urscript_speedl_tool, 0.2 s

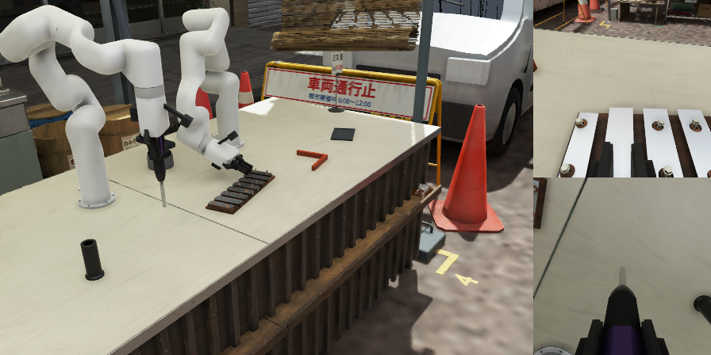R -314 480 1282, -1 100 0, -16 0 -99, 28. L -102 708 1673, 84 39 -38, -41 0 -91, 13. Camera 757, -1 41 91, 100 3 0

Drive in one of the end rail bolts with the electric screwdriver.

speedl(in_tool([0.079, -0.125, 0.022, -0.02, 0.02, -0.73]), a=5) # right
rq_move(255) # right
speedl(in_tool([0.000, 0.000, 0.000, 0.00, 0.00, 0.00]), a=5) # left
rq_move(217) # left
